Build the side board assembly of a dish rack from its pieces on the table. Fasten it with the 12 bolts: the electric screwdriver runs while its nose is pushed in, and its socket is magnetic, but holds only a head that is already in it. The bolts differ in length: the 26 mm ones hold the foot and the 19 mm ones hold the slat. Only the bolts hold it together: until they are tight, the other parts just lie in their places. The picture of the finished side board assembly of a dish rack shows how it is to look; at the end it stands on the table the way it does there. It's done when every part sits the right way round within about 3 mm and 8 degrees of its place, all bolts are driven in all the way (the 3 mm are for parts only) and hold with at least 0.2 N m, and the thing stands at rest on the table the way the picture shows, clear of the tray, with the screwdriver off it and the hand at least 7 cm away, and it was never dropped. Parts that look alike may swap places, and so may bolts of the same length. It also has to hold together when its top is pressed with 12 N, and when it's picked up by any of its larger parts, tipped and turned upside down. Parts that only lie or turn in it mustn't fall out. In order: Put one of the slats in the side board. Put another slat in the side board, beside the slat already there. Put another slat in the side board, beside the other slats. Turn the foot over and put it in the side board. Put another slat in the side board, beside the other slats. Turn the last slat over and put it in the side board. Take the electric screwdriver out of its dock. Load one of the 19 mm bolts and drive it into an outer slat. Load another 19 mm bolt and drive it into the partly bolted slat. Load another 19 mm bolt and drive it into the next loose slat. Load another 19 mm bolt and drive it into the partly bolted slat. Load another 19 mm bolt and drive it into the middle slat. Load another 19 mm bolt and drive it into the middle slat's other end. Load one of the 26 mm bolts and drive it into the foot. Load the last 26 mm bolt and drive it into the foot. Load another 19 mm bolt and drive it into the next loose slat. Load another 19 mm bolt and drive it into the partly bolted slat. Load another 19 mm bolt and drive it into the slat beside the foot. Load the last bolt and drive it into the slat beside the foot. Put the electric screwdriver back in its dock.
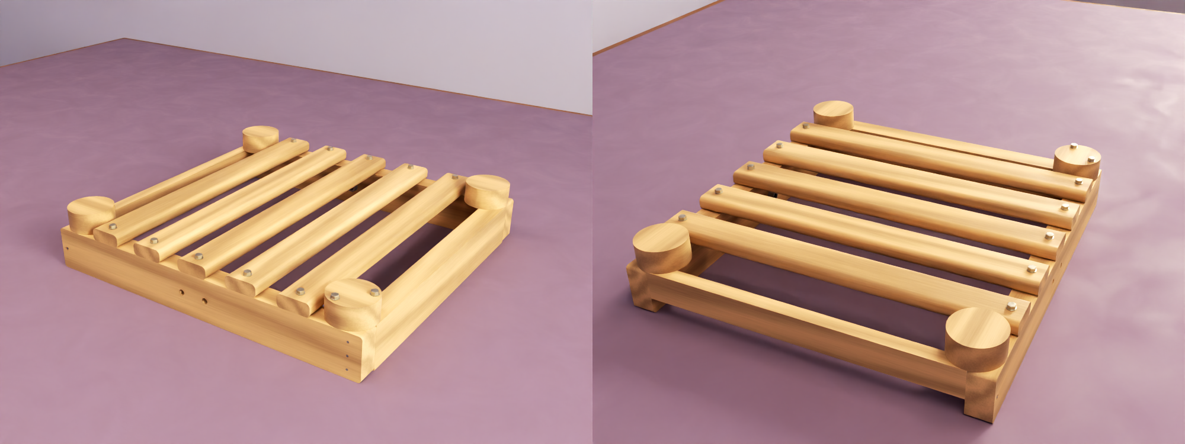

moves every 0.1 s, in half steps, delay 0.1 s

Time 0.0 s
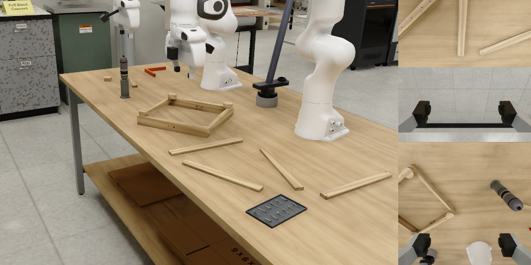C522 R424583716500600500448500586080e510499793 L488591596500600500551500414080e593501641

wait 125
L503506503
L510516506500500500466
L522532514500502500500
L536550523
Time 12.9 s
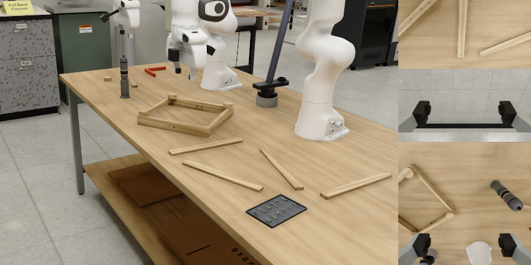C522 R424583716500600500448500586080e510499793 L490594597500600500551500414076e593501641

L546568529500502500500
L553578533500502500500
L558584534500504500500
L559584535
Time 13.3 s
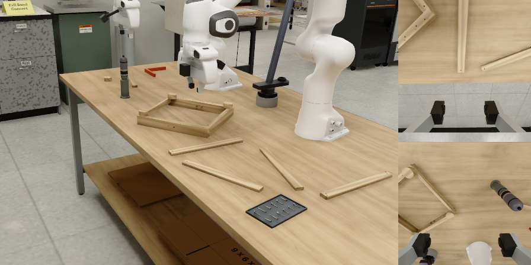C522 R424583716500600500448500586080e510499793 L500608603500600500550500413046e596500643

L558586537500504500500
L558586537
L558586537500504500500
L559586535
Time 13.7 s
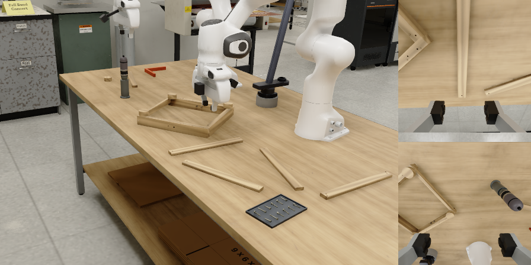C522 R424583716500600500448500586080e510499793 L513628612500600500547500412046e595500643

L555582534500504500500
L550574530
L537556524
L525538517
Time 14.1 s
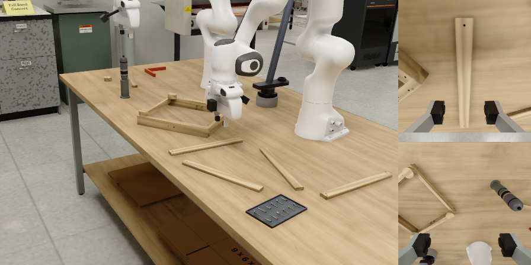C522 R424583716500600500448500586080e510499793 L523642618500600500546500411046e590502641

L512520508
L506508502500502500500
hold
hold
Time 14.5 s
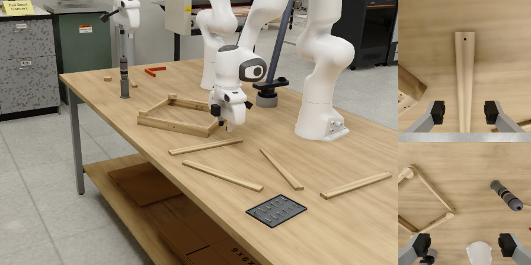C522 R424583716500600500448500586080e510499793 L526646619500600500545500411046e587503640

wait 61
L500508500
L500518500
L500534500
L500546500
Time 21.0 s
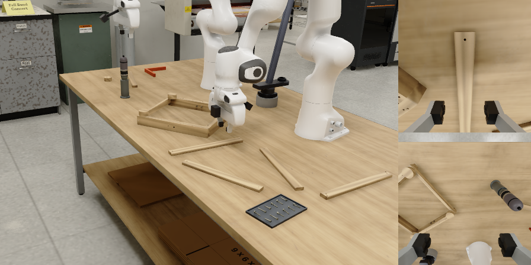C522 R424583716500600500448500586080e510499793 L525648619500600500545500411046e585504639

L502546501
L500536500
L500524500
L503520500
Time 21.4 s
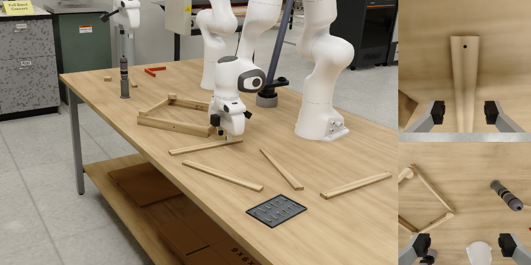C522 R424583716500600500448500586080e510499793 L525657619500600500545500411046e576509635

L500514500
L500514500
L498510499
L500508500
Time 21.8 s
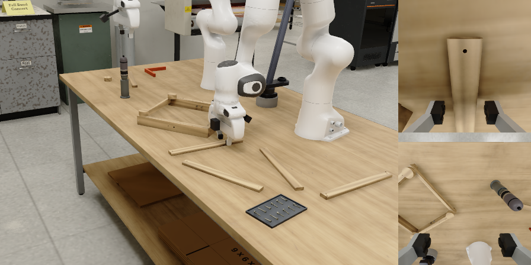C522 R424583716500600500448500586080e510499793 L526660619500600500545500411046e572511634

L500504500
L500504500
hold
hold
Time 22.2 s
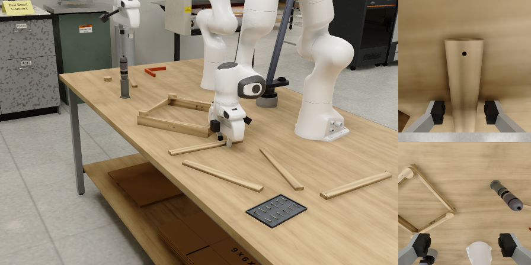C522 R424583716500600500448500586080e510499793 L526661619500600500545500411046e572512634

L500500500500500500460
L500500500500500500460
L500500500500500500460
L500500500500500500471
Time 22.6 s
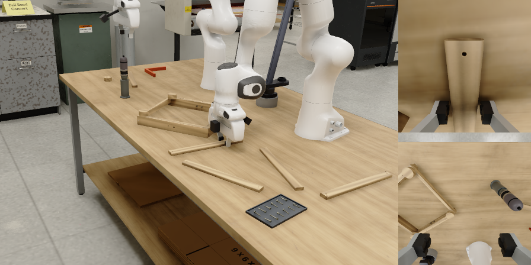C522 R424583716500600500448500586080e510499793 L526662619500600500545500411028e572512634

hold
hold
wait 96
R499502507500504500500 L500496500
R497506519500510500466 L500488500
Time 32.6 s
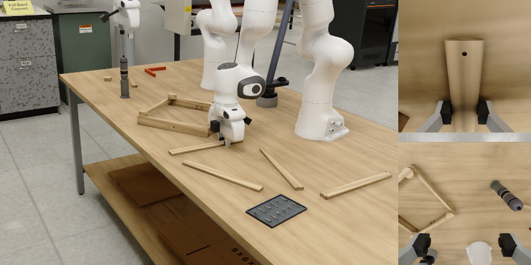C522 R424583716500600500449500586080e510499793 L526662619500600500545500411028e571512634

R496512539500522500500 L500474506500502500500
R496520560500536500500 L499462513500506500500
R492528580500546500500 L499454528500516500500
R492536591500552500500 L501450548500528500500
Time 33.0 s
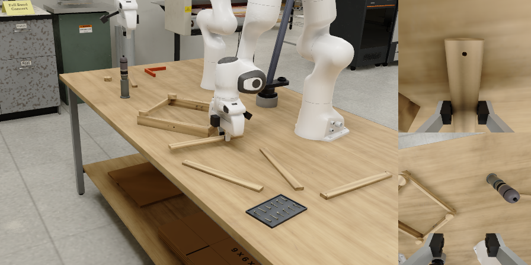C522 R423587728500600500471500596046e513498797 L526654622500600500540500408028e579507637

R491542598500556500500 L495452570500540500500
R493548597500556500500 L489458586500552500500
R494554595500554500500 L481464592501560498500
R494556595500552500500 L473466593500566500500
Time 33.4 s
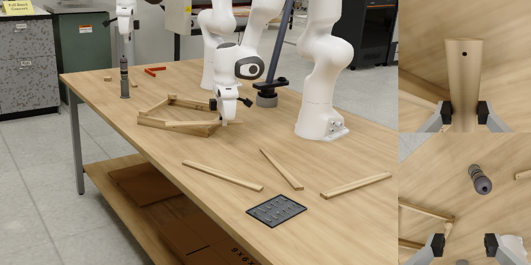C522 R421597748500600500512500599046e516498802 L524645639500600500505500400028e588502645

R493556594502552501500 L462468589500568500500
R493560594502552501500 L454472584500570500500
R492562591500552500500 L444478573501572498500
R494564590500552500500 L438482568501574498500
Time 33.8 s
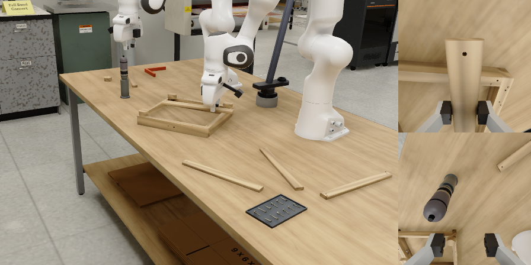C522 R420608765500600500544500590046e516498803 L516640654500600499461499408028e590501649

R493564587501550498500 L433486561502572501500
R492564586502548501500 L430486559502572501500
R492568586502548501500 L427490553502572501500
R493570584502548501500 L423494549502572501500
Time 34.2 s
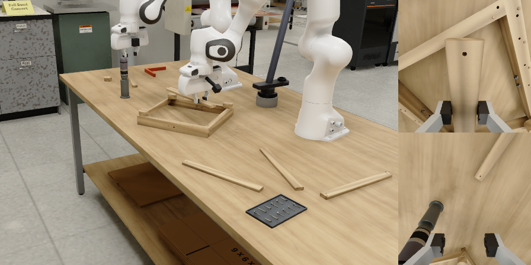C522 R418623786500600500577500564046e508499803 L500637669501600499415500448028e580505649

R493572581500546500500 L418500540502570501500
R493574578500544500500 L412504532500570503500
R495572573500540500500 L407510522500568503500
R496566563502536501500 L402514513502566501500
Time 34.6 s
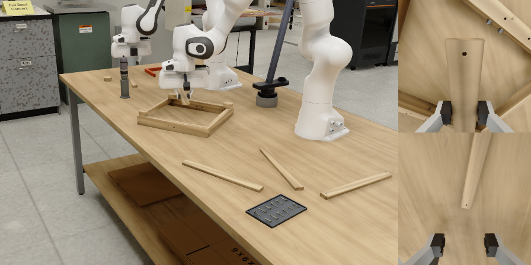C522 R417638802500600499593500536046e494502803 L482638676500600499400500498028e567513646

R496550550502528501500 L404516501502558501500
R497534534502518501500 L412516492502550501500
R497516519500508500500 L433514492500536503500
R500506506501502498500 L454510492500524503500
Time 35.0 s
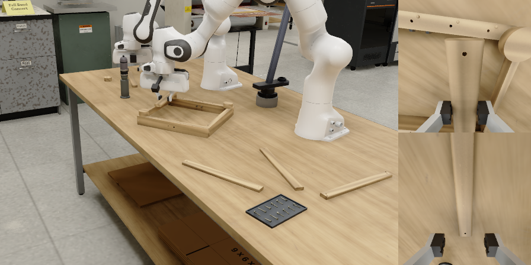C522 R416646810500600500598500521046e487505803 L465640676501600500406501533028e557522643

L474506496500512503500
hold
L498500499500500500500
hold
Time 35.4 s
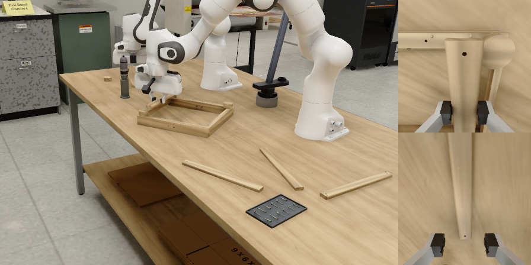C522 R416646810500600500598500521046e486506803 L460642675500600500409500541028e554526642

hold
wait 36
L500504500
L500514500
L502528501
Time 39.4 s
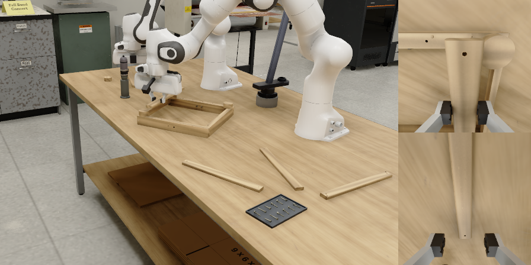C522 R416646810500600500598500521046e486506803 L460642675500600499409500541028e554526642

L502536501499500502500
L503538500
L501526498
L500516500
